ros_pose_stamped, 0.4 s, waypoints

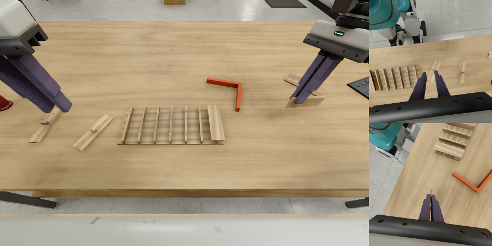R 432 -309 105, -22 15 -96, 95 27 -18, 4. L 350 265 168, -1 -2 -100, -4 100 -2, 26. Base. Camera 142 0 397, 58 0 -82, 0 -100 0
right_pose: {position: {x: 0.4316, y: -0.3086, z: 0.1049}, orientation: {x: -0.604, y: -0.786, z: 0.009, w: 0.135}}
right_gripper: {position: 0.0040}
left_pose: {position: {x: 0.3501, y: 0.2646, z: 0.1675}, orientation: {x: 0.019, y: -1.000, z: 0.009, w: 0.004}}
left_gripper: {position: 0.0262}
base: {forward: 0.0000, left: 0.0000, turn_left: 0.000}

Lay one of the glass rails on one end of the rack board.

right_pose: {position: {x: 0.4100, y: -0.2092, z: 0.1103}, orientation: {x: -0.423, y: -0.884, z: -0.171, w: 0.102}}
right_gripper: {position: 0.0008}
left_pose: {position: {x: 0.3642, y: 0.2131, z: 0.1625}, orientation: {x: 0.213, y: -0.972, z: 0.069, w: 0.066}}
left_gripper: {position: 0.0302}
base: {forward: -0.0001, left: 0.0000, turn_left: 0.000}
